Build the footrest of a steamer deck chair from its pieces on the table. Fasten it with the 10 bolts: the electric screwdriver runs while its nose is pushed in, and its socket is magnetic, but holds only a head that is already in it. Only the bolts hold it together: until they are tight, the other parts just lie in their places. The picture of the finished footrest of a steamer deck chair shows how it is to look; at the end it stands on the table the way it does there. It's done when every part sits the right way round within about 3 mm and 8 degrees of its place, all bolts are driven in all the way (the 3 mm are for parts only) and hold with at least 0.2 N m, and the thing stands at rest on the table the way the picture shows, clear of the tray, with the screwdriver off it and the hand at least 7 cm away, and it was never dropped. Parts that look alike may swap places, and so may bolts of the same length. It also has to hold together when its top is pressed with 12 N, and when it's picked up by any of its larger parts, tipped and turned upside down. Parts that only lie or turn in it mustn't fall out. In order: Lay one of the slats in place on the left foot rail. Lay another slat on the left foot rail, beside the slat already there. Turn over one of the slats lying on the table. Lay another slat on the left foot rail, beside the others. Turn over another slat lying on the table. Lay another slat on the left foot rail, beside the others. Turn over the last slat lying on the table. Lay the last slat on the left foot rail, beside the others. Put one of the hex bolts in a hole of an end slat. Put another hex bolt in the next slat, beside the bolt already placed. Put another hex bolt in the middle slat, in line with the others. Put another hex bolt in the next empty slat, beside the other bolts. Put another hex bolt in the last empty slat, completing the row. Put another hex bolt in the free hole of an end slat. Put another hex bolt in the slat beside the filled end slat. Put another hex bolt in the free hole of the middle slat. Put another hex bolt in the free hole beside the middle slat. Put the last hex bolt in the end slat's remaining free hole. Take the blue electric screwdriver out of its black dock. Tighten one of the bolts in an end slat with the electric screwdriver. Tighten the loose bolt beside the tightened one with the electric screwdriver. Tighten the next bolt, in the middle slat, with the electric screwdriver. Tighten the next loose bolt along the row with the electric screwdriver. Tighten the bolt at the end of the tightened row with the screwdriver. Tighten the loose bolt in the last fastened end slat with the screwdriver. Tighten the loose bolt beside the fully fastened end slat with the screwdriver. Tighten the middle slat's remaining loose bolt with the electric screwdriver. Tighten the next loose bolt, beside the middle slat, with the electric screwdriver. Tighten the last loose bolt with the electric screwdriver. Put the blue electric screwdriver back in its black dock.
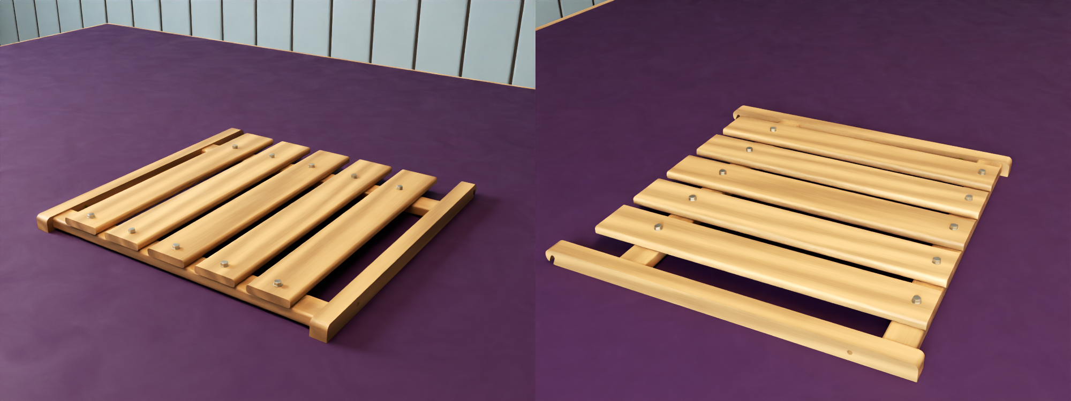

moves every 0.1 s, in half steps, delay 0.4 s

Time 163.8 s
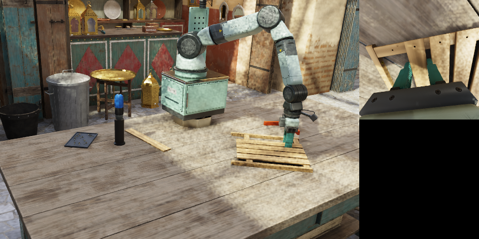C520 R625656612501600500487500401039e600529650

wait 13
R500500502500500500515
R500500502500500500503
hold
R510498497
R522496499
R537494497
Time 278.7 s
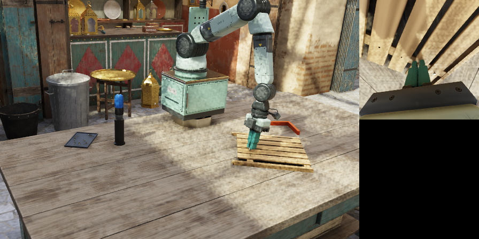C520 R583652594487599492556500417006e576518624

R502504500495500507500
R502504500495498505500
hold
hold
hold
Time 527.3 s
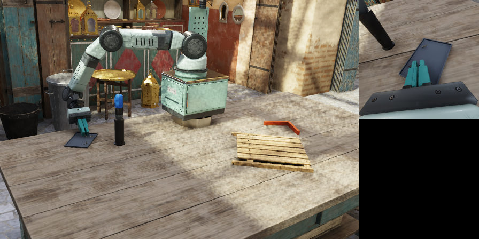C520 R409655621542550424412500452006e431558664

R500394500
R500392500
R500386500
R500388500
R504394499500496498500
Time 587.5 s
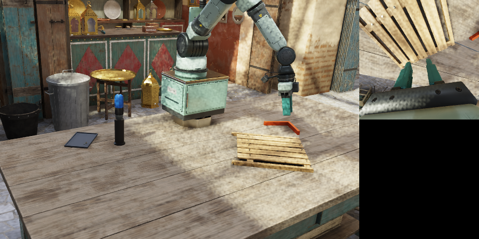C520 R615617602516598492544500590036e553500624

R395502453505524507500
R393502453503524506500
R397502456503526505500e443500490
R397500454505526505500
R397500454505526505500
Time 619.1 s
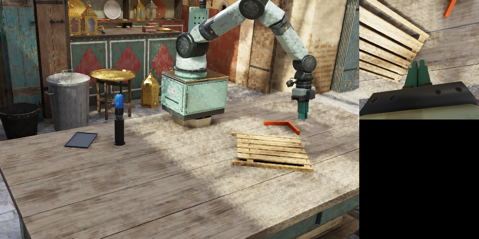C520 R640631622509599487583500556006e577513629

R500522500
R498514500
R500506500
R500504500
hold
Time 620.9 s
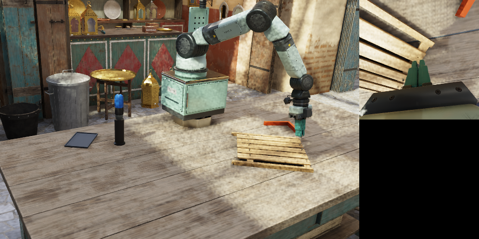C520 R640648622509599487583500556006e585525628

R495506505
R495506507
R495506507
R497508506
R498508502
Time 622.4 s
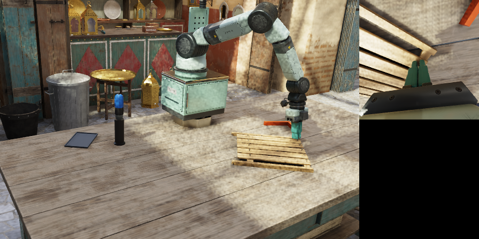C520 R638652625509599487583500556006e587526630

R498502500495500495500
R498502500495500495500
R500502500
hold
hold
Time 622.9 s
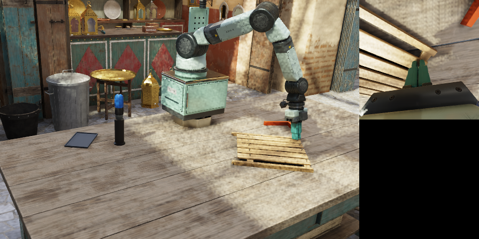C520 R638653625510598484583500556006e589526633

hold
hold
R500500500500500500518
hold
hold
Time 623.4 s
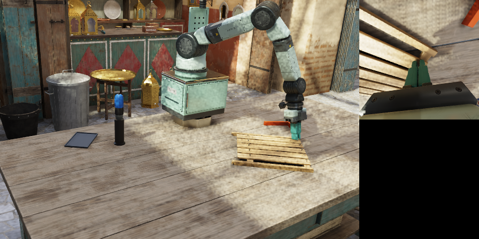C520 R638653625513597481583500556006e591525637

hold
hold
hold
hold
hold
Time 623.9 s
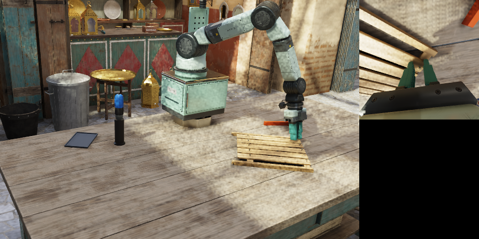C520 R638653625513597481583500556024e591525637

hold
hold
hold
hold
hold
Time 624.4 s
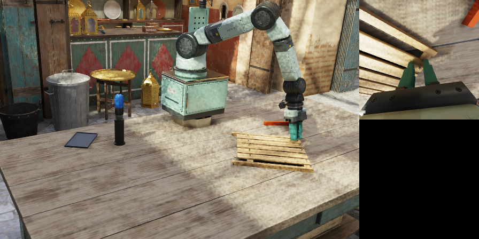C520 R638653625513597481583500556024e591525637

hold
hold
hold
hold
hold
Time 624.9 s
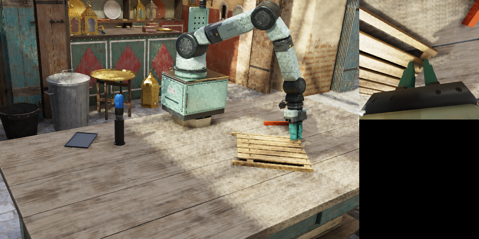C520 R638653625513597481583500556024e591525637

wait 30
R500496500
R498484498500502500500
R492470497
R475456491500504500500
R456448484500508500538
R431448476502514502500
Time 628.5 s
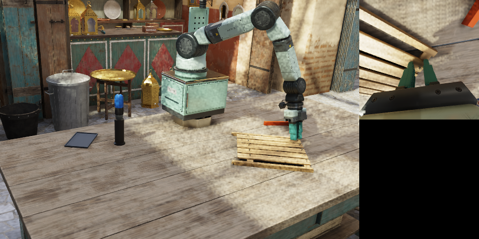C520 R638653625513597481583500556024e591524637

R413450470504518503500e440442484
R406456467504518503500
R405458469504518503500
R403458471502518502500
R401456468502520502500e427450490
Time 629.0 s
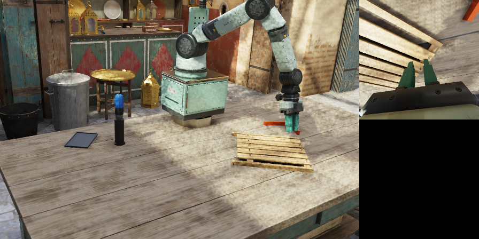C520 R629642622511598481586500550028e583513636

R401456468504520503500
R405458469504518501500
R405456469504518501500
R405456469504520503500
R403456469504520503500
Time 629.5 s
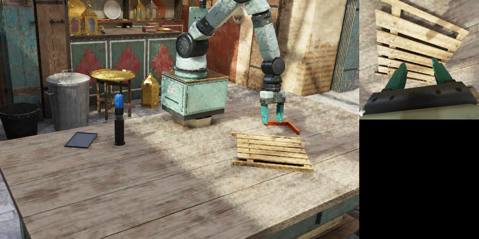C520 R604630614507598482594500535062e565499634

R403456471504518501500
R405456471504518501500
R401456470502520502500
R405458469502518500500e422478526
R403458469504518501500
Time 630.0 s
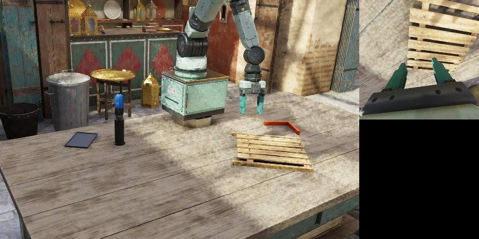C520 R579618605503599484598500518062e543489634

R403458469504520501500
R403460473504520501500
R400466480504520501500
R396476490504522501500
R393486503504524501500
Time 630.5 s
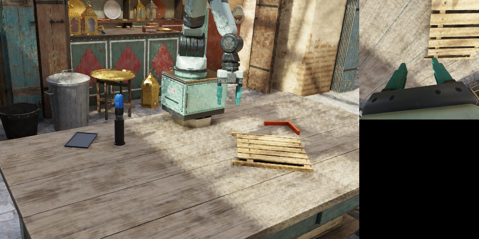C520 R553607598501599487600500502062e522482640

R389494513504524501500
R388498519504524501500
R392498520502524500500e465498523
R392498522504524501500
R392500522504524499500
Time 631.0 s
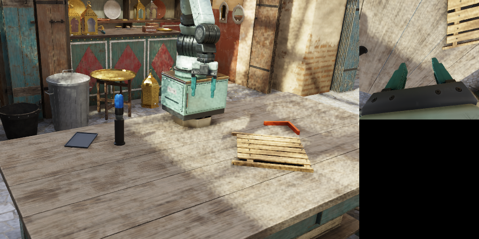C520 R527599594498600490598500482062e510479650

R390500519504524499500
R393500518504524499500
R392500520504524499500
R390498519504524501500
R392498520502524500500
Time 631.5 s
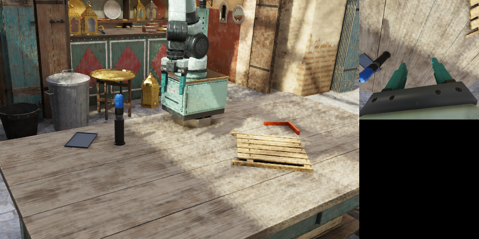C520 R498599599498600494592500461062e501478656

R394498520502524498500
R405500517502522498500
R417498515502518498500
R436498511502514500500
R451500507502510500500e473512504
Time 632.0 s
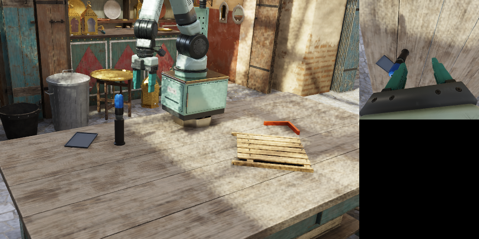C520 R470599605498600498582500442062e491480658

R471502504502506500500
R481500504500504500500
R490500503500502500500
R494500501500502500500
hold
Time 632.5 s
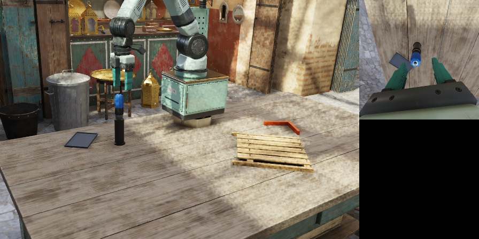C520 R450598608500600500572500431062e482484659

hold
R500500500
hold
hold
hold
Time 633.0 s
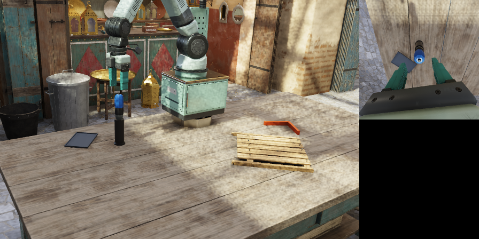C520 R447598609500600500570500429062e481485659

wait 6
R500502500500502500492
R500508500500506500500
R500514500500512500500
R500520500500518500500
R500534500500524500500
R500558498500526500500
R500572498500522500493
R500570500
R500562500500504500500
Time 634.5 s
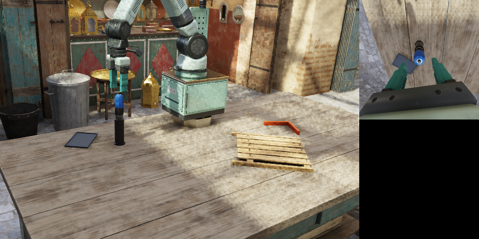C520 R447601609500600500564500423062e480486657

R500548500
R500534500
R500522502
R500512500
R500508500
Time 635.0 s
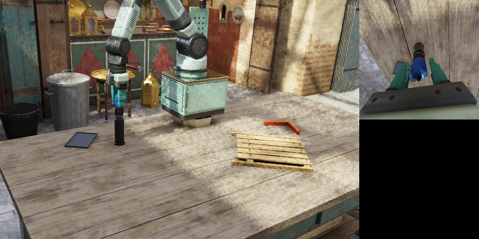C520 R447618609500600500552500415050e473493649

R500506500
hold
hold
R500500500500500500460
R500500500500500500460
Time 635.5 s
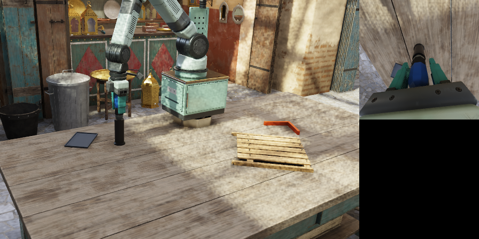C520 R447623609500600500552500415050e471496646

R500500500500500500460
R500500500500500500460
R500500500500500500490
R500500500500500500490
R500500500500500500490
hold
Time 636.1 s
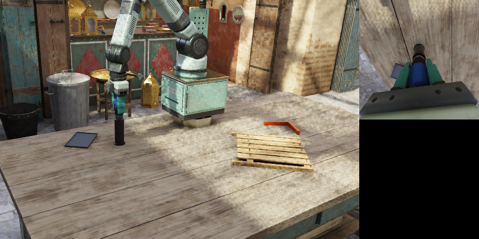C520 R447624609500600500552500415033e471496646

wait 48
R500488500
R500472500
R500448500e518472531
R500428500
R498410500
R500398498
R503392496
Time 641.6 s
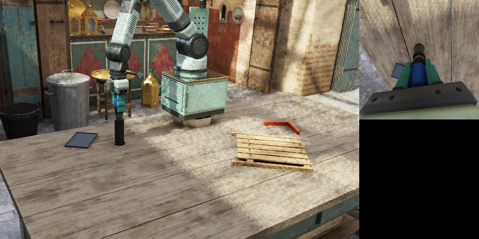C520 R447621609500600500552500415032e472495647

R504392499500498500500
R527410494500488500500
R558436486500476500500
R581472481500468500500
R592498476500464500500
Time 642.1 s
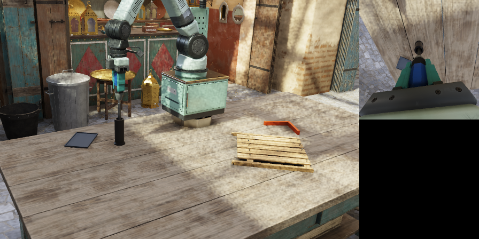C520 R447598609500600500552500415032e483484657

R594514477500462500500e519494496
R594518477500462500500
R594518477500462500500
R594518477500460500500
R594516477500460500500
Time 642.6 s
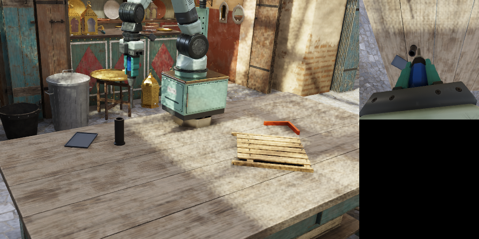C520 R463585605500600500569500428032e496478662

R594516477500462498500
R596516477500462498500
R596518477500462500500
R598518477500462500500
R596518477500462500500
